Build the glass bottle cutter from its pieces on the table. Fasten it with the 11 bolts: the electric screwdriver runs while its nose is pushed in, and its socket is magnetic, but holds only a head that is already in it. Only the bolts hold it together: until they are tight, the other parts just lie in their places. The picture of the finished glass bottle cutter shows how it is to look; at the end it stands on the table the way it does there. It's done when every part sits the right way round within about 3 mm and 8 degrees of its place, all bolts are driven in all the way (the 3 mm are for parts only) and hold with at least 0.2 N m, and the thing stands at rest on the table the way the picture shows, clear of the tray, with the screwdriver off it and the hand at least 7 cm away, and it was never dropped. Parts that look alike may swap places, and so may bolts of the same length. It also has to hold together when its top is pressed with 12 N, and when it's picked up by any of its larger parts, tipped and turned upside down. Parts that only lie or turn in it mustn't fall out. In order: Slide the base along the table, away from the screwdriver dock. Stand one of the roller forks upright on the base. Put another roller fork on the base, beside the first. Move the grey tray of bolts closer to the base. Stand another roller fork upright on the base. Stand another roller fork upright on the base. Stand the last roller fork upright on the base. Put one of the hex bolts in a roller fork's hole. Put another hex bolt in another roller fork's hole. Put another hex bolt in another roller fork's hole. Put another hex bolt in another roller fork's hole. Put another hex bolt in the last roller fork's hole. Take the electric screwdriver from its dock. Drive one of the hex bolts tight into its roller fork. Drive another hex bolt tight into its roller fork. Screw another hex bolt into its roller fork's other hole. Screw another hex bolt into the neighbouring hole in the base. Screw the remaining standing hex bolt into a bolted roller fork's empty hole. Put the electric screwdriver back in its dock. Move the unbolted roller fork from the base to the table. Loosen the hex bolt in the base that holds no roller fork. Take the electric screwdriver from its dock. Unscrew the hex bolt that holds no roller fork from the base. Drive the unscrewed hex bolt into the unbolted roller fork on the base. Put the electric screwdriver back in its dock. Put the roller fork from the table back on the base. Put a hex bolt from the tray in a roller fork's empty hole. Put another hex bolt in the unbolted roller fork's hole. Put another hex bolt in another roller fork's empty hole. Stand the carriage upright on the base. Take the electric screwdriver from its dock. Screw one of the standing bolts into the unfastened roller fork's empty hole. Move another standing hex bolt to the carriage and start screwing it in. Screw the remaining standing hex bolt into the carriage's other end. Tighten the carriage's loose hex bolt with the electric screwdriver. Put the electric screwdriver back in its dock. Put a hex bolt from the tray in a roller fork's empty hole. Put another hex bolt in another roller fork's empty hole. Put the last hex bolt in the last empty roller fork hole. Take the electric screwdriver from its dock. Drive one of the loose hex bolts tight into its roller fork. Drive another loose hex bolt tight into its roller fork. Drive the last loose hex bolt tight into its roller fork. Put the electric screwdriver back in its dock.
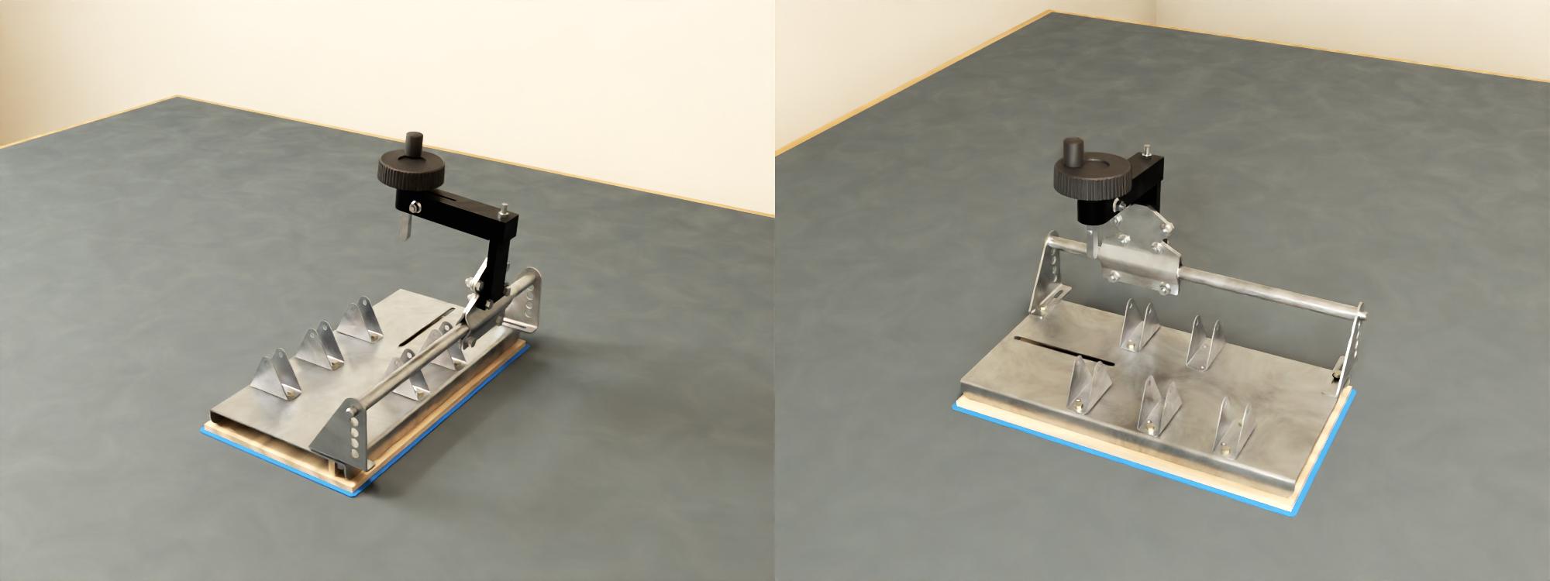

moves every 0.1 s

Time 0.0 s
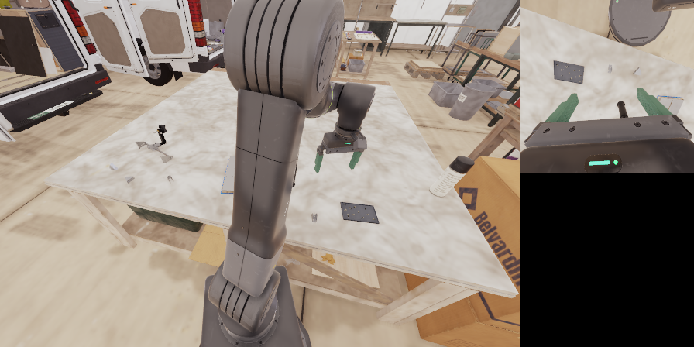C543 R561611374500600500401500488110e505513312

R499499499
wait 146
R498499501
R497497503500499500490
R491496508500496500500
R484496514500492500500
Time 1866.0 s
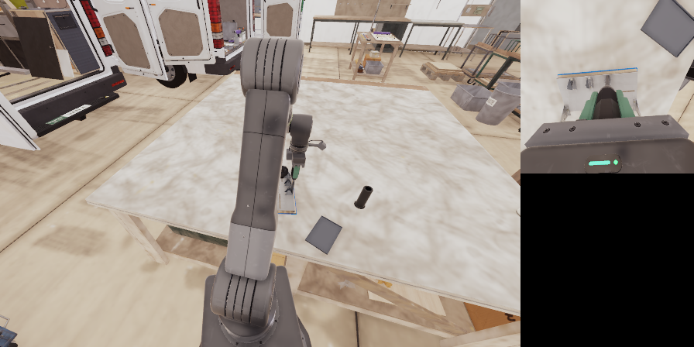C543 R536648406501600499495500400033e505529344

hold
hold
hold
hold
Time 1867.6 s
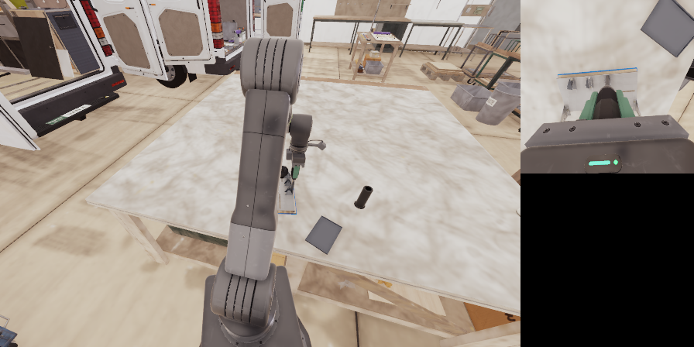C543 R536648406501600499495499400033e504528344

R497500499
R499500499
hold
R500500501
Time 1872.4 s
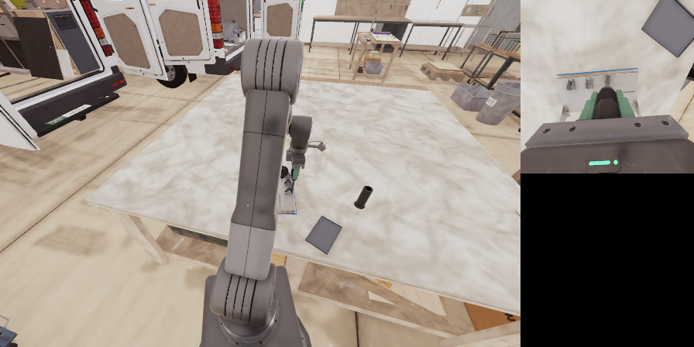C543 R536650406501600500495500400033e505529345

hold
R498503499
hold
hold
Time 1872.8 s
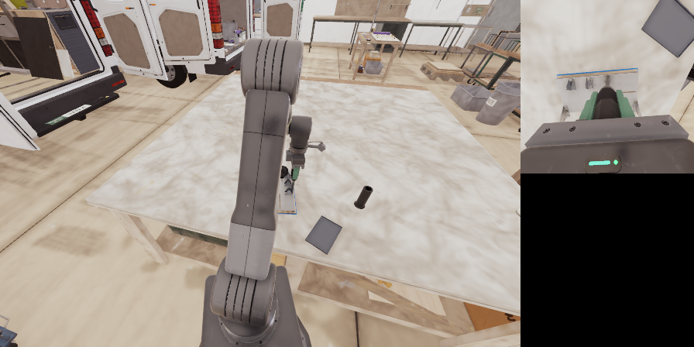C543 R536650406501600500495500400033e505529345

R498503499
hold
R498503499
hold
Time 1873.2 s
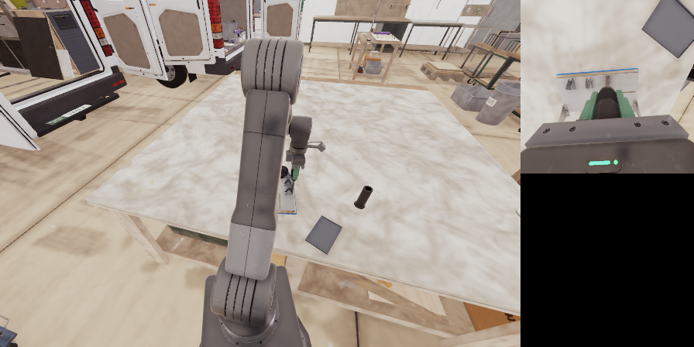C543 R536650406501600500497500400032e505529345

hold
R499503499
hold
R498503499
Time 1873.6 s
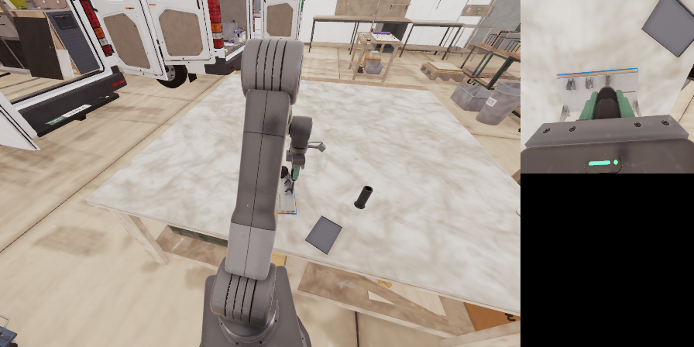C543 R536650406501600500495500400032e505529345

hold
hold
hold
hold
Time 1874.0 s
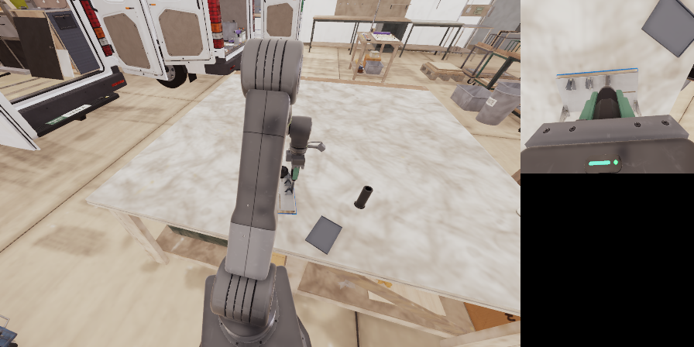C543 R536650406501600500495500400032e505529345

R499501500
R499498500
hold
R499500499
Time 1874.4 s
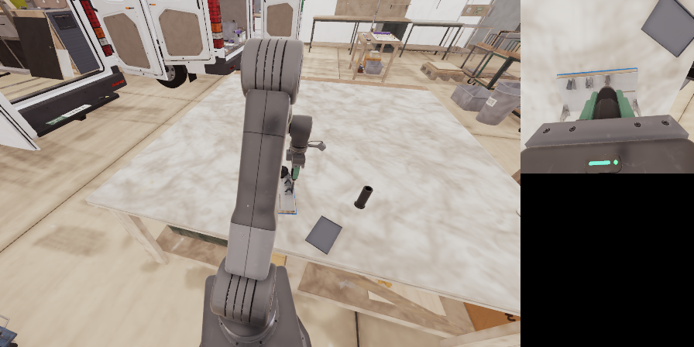C543 R536649406501600499495500400032e505529345

hold
hold
hold
hold
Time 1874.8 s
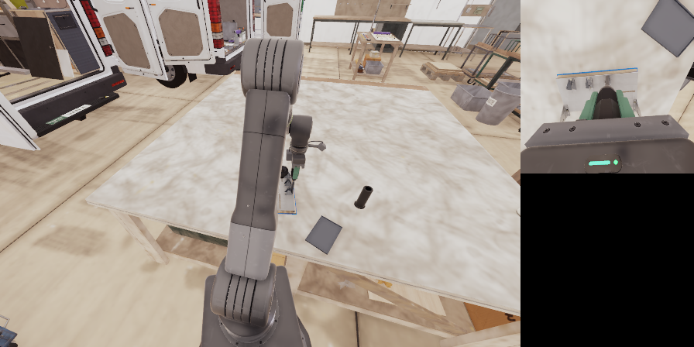C543 R536649406501600500495500400032e505529345

hold
hold
hold
hold
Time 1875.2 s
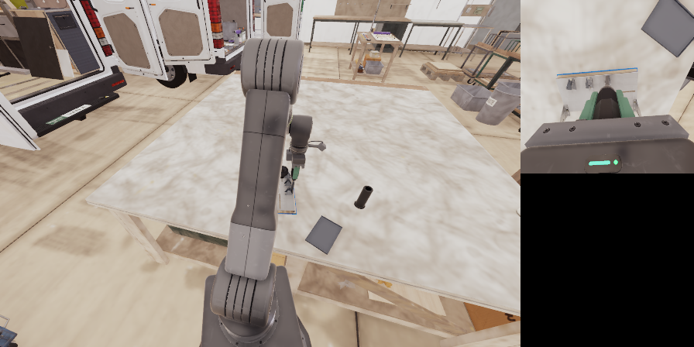C543 R536649406501600500495500400032e505529345

hold
hold
hold
hold
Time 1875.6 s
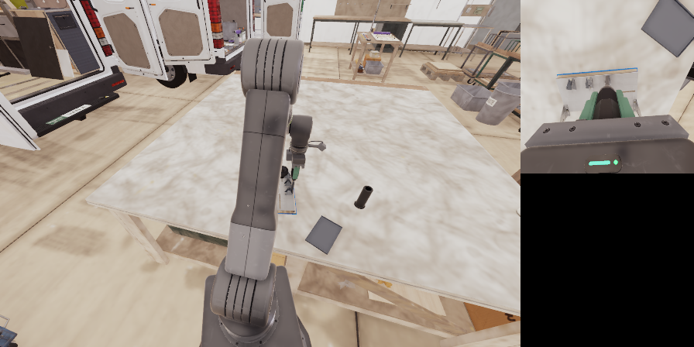C543 R536649406501600500495500400032e505529345

hold
hold
hold
hold
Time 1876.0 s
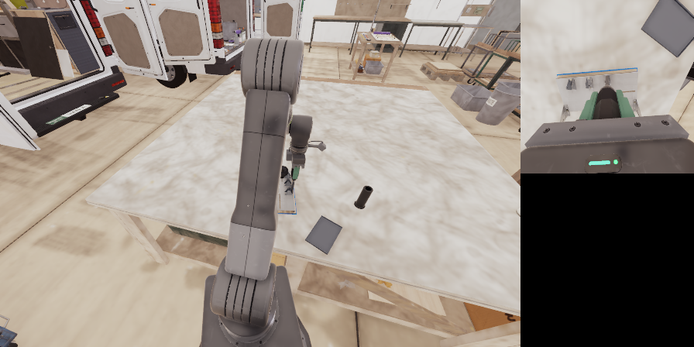C543 R536649406501600500495500400032e505529345

hold
hold
hold
hold
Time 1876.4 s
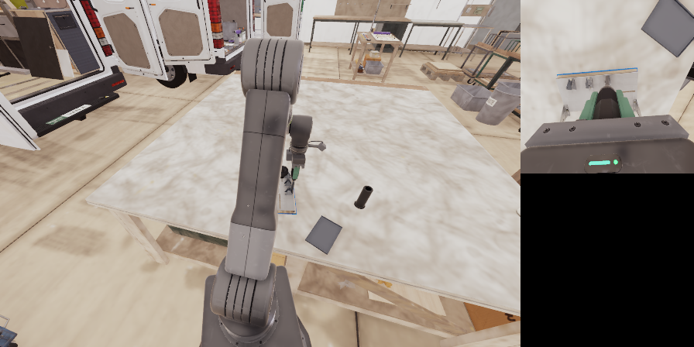C543 R536649406501600500495500400032e505529345

hold
hold
hold
hold
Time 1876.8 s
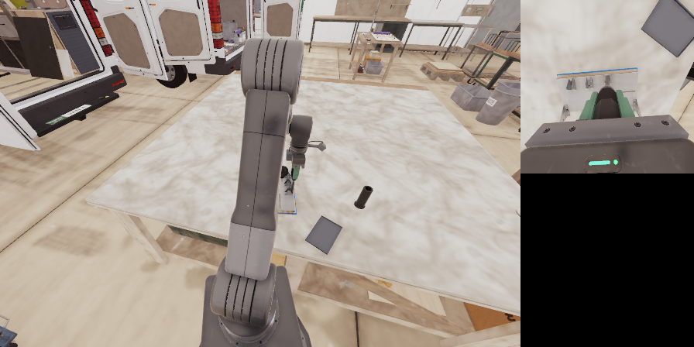C543 R536649406501600500495500400032e505529345

hold
hold
hold
hold
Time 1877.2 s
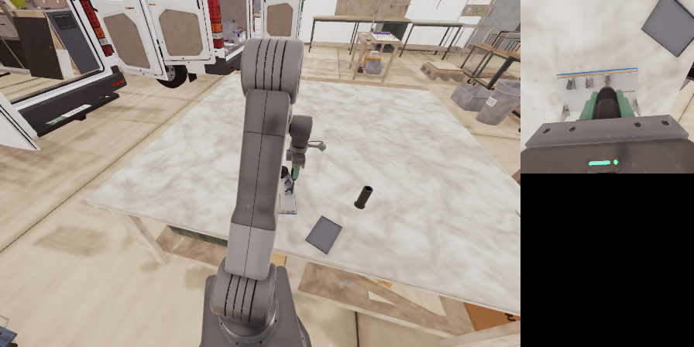C543 R536649406501600500495500400032e505529345

hold
hold
hold
hold
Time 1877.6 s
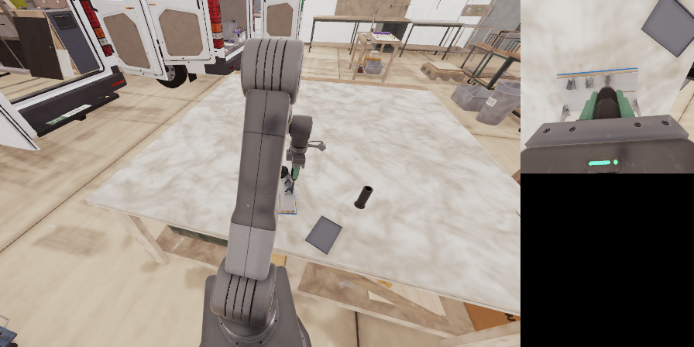C543 R536649406501600500495500400032e505529345

hold
hold
hold
hold
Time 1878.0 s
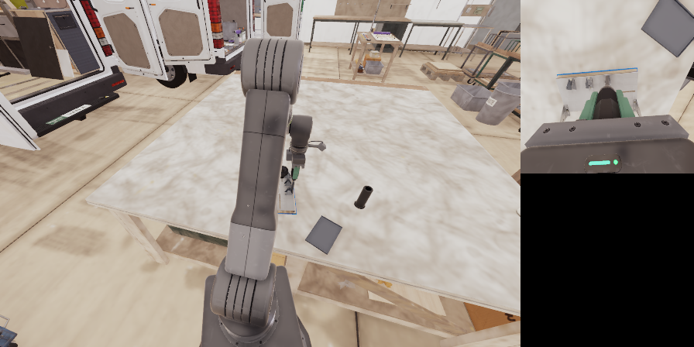C543 R536649406501600500495500400032e505529345

hold
hold
hold
hold
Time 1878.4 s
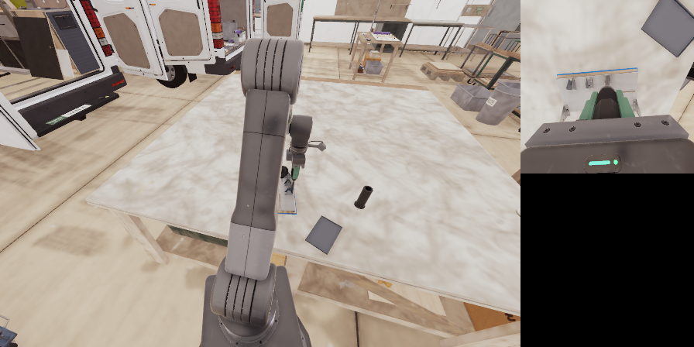C543 R536649406501600500495500400032e505529345

hold
hold
hold
hold
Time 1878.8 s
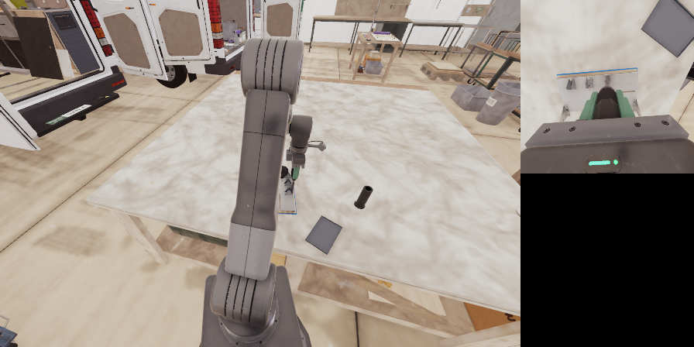C543 R536649406501600500495500400032e505529345

hold
hold
hold
hold
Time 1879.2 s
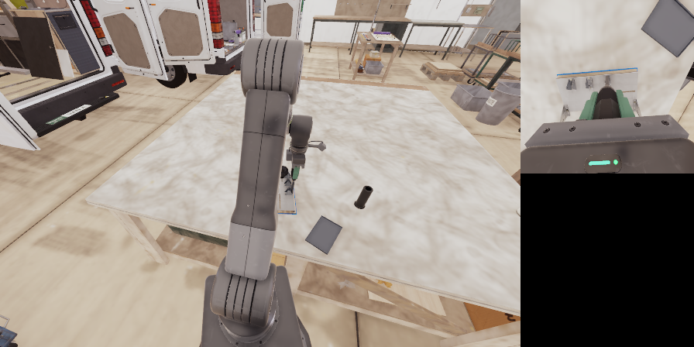C543 R536649406501600500495500400032e505529345

hold
hold
R498499499
hold
